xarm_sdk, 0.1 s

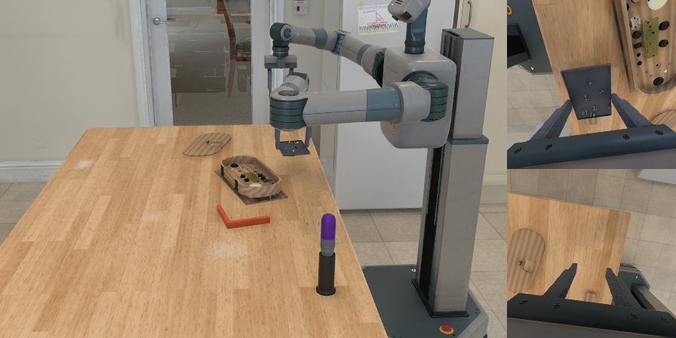R 453 -476 941, 0 1 -100, -100 0 0, 70. L 439 -93 862, 1 -35 -94, 100 10 -2, 96. Base. Camera 646 1947 1562, -3 -93 -36, -100 4 -1
right.set_servo_cartesian([452.8, -475.8, 941.0, -179.7, 0.3, -90.0])
right.set_gripper_position(462)
left.set_servo_cartesian([438.9, -92.7, 861.7, -178.6, 20.4, 96.0])
left.set_gripper_position(636)
base.move(0.0, 0.0, 0.0)

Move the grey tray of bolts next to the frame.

right.set_servo_cartesian([452.6, -475.7, 941.2, -179.7, 0.3, -90.0])
left.set_servo_cartesian([431.3, -117.4, 842.7, -179.7, 21.5, 91.1])
left.set_gripper_position(596)
base.move(-0.1, 0.0, 0.0)
